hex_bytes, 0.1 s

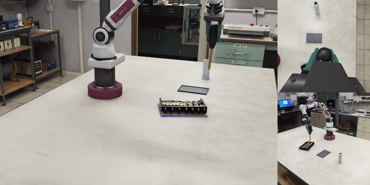R 340 243 1442, 13 93 35, 92 2 -40, 36. Camera 532, 0 33 94, 100 -1 0

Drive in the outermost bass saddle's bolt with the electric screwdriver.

6FB7C47DB82B82579BFF6
